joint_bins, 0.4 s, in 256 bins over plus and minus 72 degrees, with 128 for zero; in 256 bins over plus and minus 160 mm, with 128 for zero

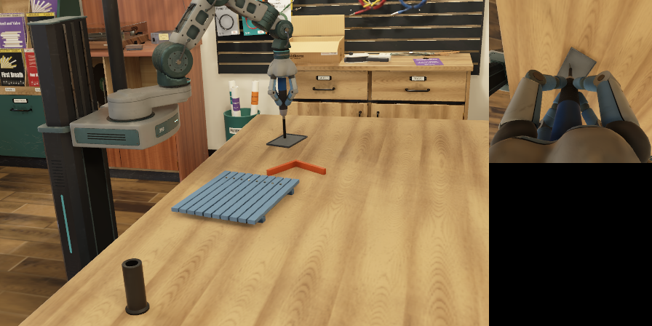R joints -49 6 31 97 1 52 74, 476 401 908, 1 -1 -100, 85 -53 1, 24, tips 0 -22 155, 20 0 155, 0 21 155, -21 0 155. Torso joints 597. Base. Camera 994 -1666 1400, -30 90 -32, 95 30 -5

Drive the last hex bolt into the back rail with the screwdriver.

124 130 131 123 127 131 149 15 128 128 128 128 127 128 128 128 129 128 128 128 128 128 128 128
